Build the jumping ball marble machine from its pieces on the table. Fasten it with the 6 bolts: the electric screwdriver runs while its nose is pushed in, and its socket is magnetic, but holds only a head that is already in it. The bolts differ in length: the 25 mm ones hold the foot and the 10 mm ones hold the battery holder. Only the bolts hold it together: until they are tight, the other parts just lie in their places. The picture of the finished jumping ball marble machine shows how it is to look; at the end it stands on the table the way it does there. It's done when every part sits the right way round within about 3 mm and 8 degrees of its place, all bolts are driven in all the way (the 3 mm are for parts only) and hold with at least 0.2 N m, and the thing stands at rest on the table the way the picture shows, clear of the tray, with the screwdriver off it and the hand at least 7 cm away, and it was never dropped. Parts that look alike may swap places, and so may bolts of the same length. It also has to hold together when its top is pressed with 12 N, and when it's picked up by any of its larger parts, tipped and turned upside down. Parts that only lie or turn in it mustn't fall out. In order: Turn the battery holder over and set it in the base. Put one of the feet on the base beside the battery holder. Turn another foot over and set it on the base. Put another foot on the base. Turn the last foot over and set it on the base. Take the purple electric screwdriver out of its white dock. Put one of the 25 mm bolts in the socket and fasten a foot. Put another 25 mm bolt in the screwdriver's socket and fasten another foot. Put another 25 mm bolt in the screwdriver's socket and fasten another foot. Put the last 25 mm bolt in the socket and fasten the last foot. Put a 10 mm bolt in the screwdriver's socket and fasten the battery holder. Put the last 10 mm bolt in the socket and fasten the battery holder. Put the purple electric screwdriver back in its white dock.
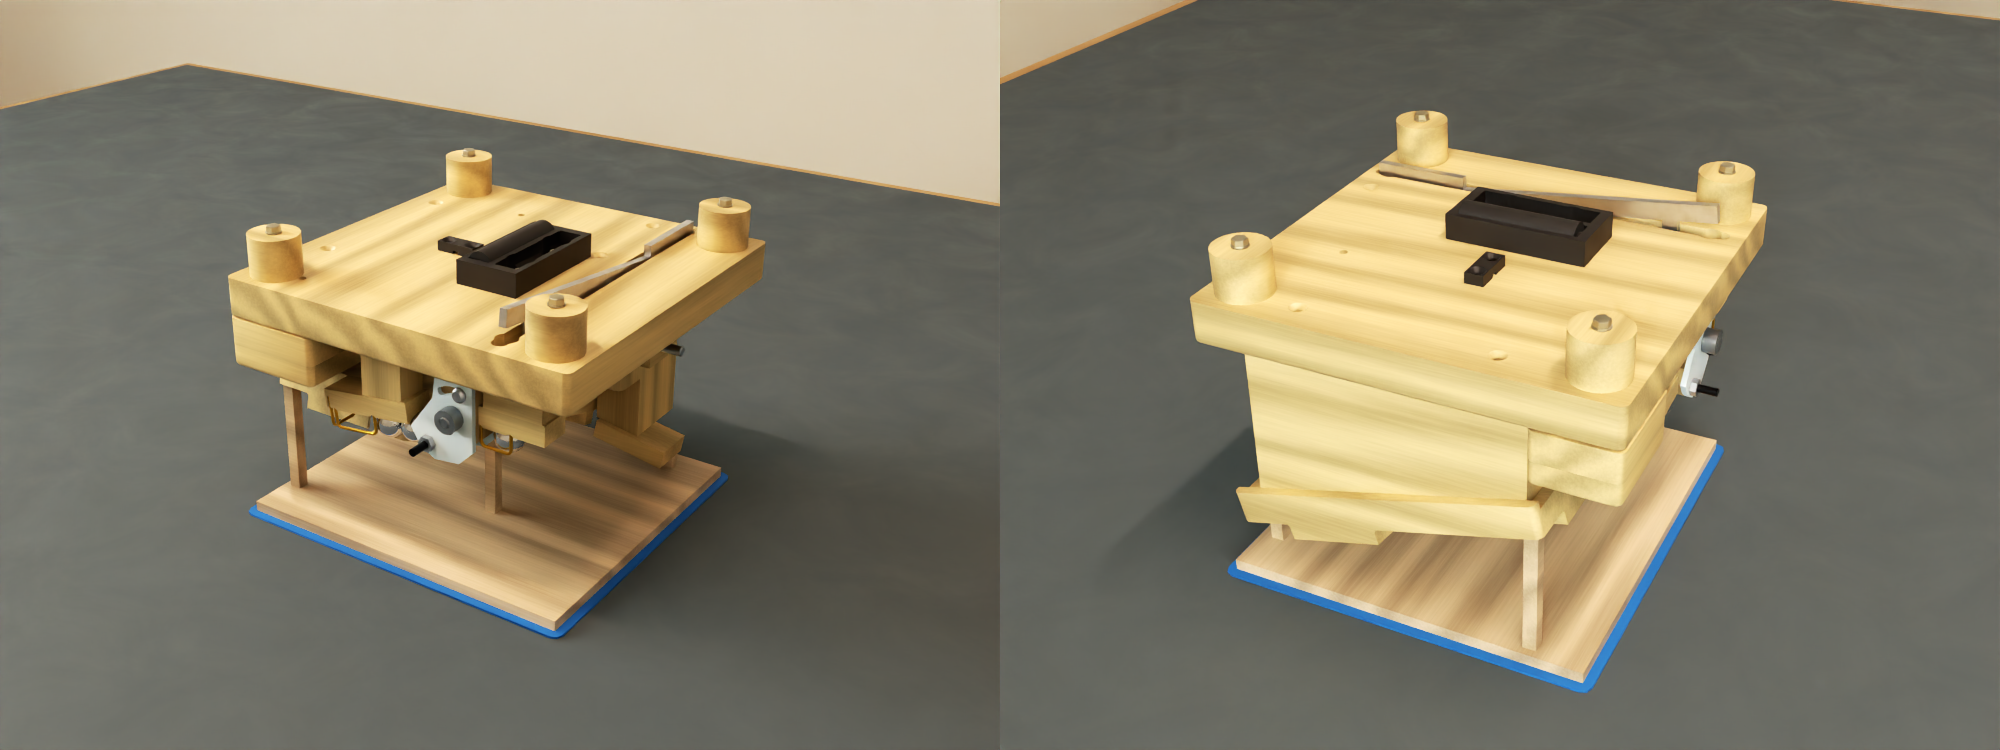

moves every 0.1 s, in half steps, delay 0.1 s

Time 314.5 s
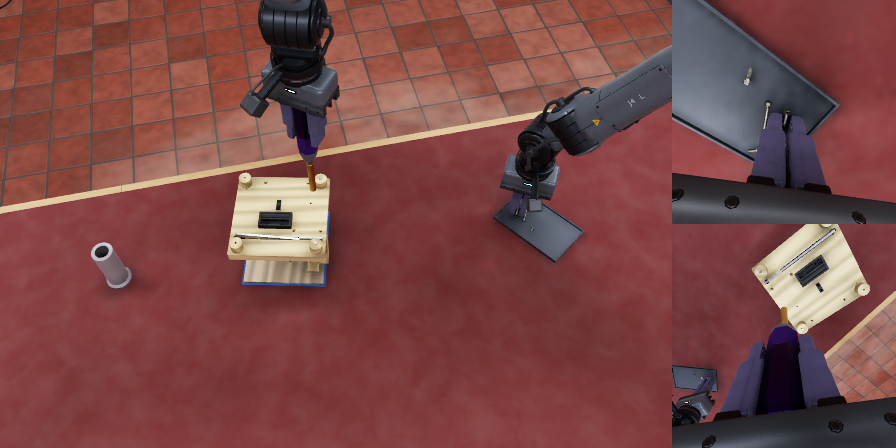C557 R479681405500600499411501546029e418584431 L579769430499600501406499533007e615634402

R498486475 L500502500
R500490487
hold
hold
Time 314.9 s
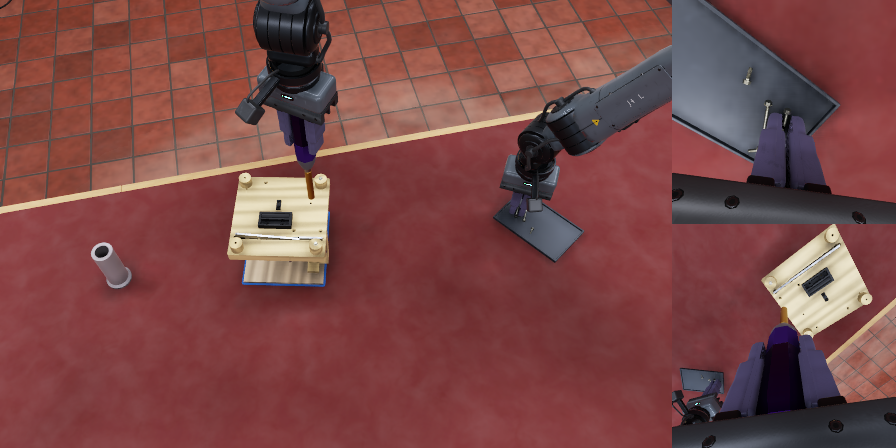C557 R479679401500600499411501546029e418583431 L579769430499600501406499533007e615635402

hold
hold
L500500500
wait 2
L500500500500500500503
L500502500500500500503
L500502500500500500503
L500500500500500500503
L500500500500500500497
